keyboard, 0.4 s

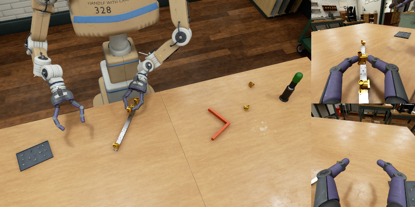R -340 945 581, 40 47 -79, -89 0 -45, 69, tips 0 -43 146, 0 43 146. L -116 1059 744, -30 24 -92, -95 1 31, 18, tips 0 17 145, 0 -17 146. Base. Camera 1131, 1 81 59, 100 -1 0

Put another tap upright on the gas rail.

L> f26 w2 k1 x15
